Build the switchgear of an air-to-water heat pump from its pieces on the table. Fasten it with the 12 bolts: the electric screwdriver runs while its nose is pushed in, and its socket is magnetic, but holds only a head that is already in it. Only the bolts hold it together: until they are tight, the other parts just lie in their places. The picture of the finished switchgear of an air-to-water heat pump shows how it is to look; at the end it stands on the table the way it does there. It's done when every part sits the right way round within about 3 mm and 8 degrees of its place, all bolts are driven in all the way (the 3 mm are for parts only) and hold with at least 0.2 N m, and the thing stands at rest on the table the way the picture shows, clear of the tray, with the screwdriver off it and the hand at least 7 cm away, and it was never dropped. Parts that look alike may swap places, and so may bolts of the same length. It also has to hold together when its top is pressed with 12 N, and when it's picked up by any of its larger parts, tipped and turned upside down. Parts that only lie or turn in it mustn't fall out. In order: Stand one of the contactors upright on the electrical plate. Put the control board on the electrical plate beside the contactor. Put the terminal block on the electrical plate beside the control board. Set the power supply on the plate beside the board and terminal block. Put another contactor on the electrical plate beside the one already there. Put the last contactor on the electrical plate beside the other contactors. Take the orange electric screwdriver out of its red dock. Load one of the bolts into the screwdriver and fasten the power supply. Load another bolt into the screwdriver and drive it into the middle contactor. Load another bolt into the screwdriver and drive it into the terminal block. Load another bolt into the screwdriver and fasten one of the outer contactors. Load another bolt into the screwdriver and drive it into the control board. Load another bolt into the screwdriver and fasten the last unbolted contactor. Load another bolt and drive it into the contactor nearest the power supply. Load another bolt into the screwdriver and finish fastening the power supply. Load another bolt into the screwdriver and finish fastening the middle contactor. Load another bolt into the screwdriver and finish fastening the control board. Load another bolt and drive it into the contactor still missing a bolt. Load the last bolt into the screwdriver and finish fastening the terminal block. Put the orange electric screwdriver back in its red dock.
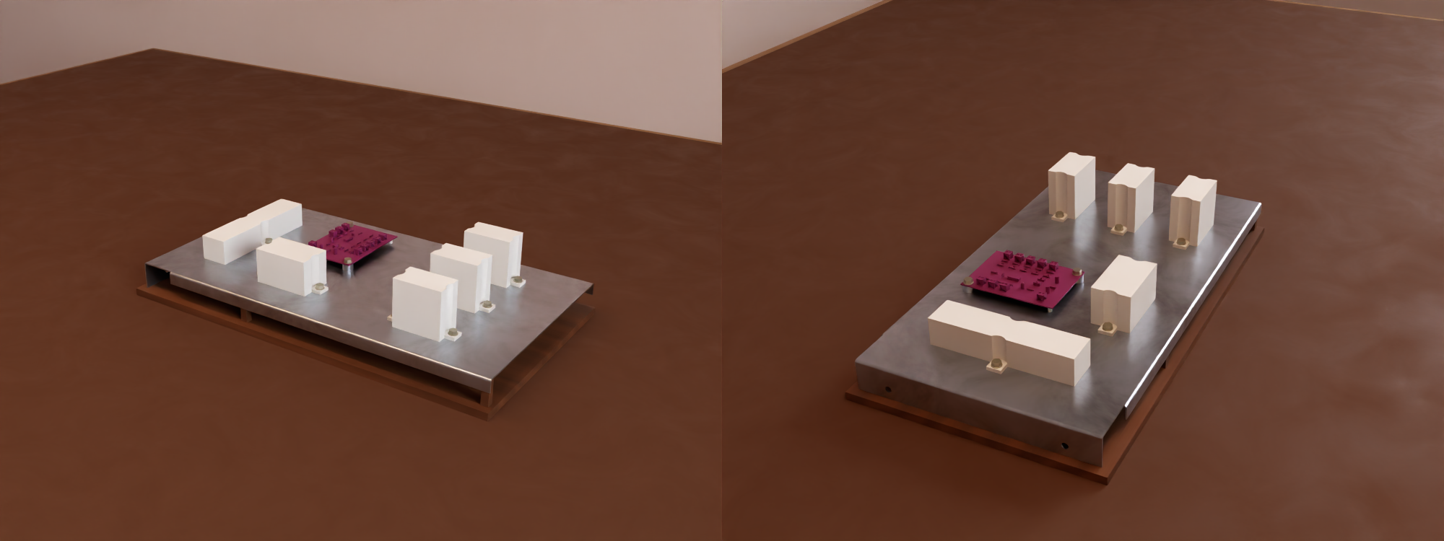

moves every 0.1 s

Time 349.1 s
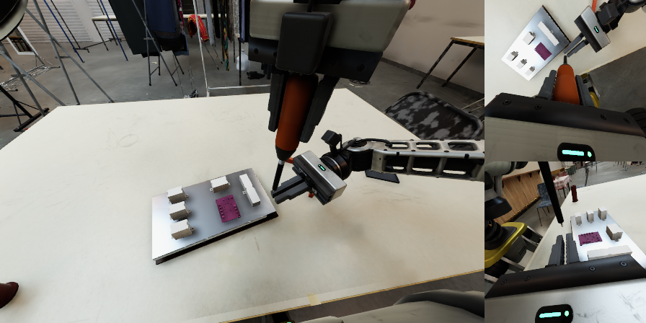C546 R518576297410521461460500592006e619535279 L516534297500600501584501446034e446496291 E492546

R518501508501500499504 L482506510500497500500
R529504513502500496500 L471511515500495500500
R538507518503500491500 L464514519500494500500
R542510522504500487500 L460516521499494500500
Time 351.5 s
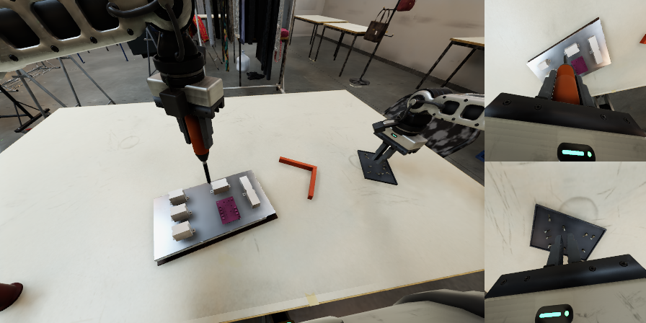C546 R619603350500600500474500597009e619530280 L477556318500600500593500464034e412512290 E492546

hold
hold
R499500500
hold
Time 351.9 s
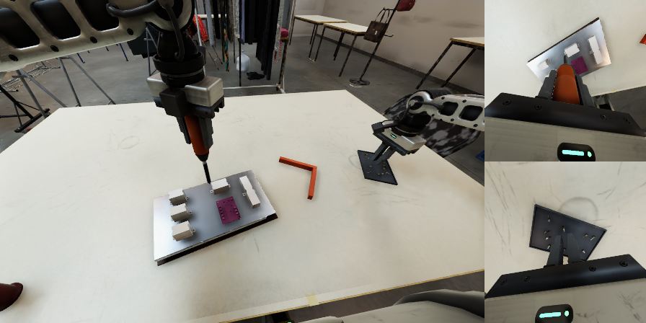C546 R619603350500600500474500597009e618530280 L477556318500600500593500464034e412512290 E492546

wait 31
L500500500
L501503500
L501508500
L500513501
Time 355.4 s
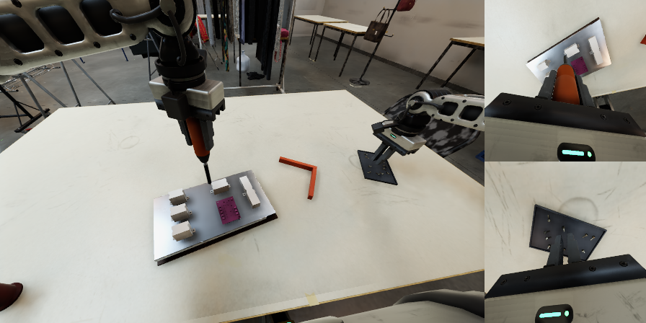C546 R619603350500600500474500597009e619530280 L478558318500600500593500464034e412513290 E492546

L499515501
L500514500
L500511500
L500507500
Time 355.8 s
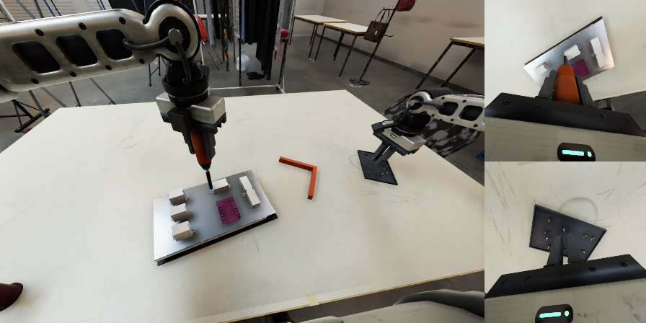C546 R619603350500600500474500597009e619530280 L478564319500600500593500464034e412516291 E492546

L500504500
L500502500
L500502500
L500502500
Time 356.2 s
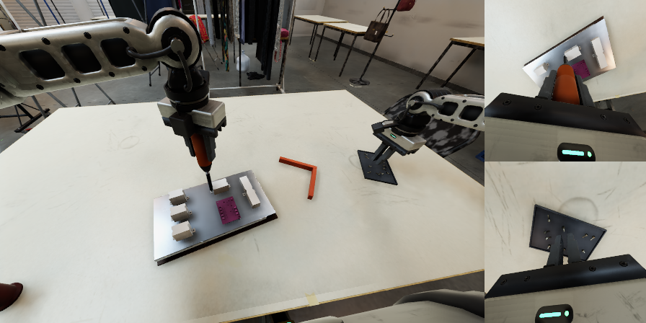C546 R619603350500600500474500597009e619530280 L478566319500600500593500464034e411517291 E492546

hold
hold
hold
L500499500
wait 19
R500502499500501500500 L500501500
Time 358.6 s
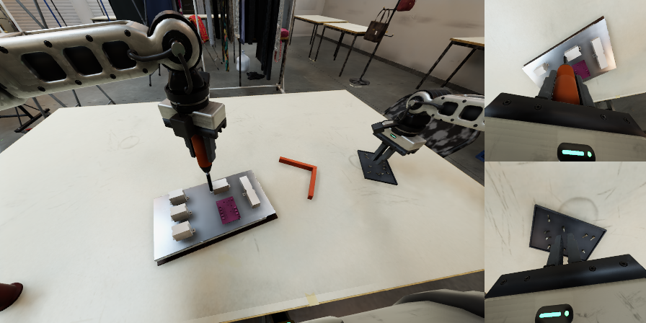C546 R619603350500600500474500597009e619530280 L478567319500600500593500464034e411518291 E492546

R500503499 L499504499
R500506499500502500500 L499506499
R500508499500503500500 L500507499
R500509500 L500507500
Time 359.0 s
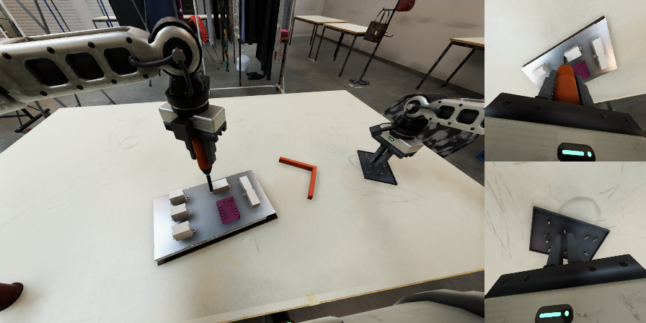C546 R619606350500600500477500597009e618531280 L478568319500600501593501464034e411518291 E492546

R499508500500501500500
R499507500
R500506500 L500505501
R500505501
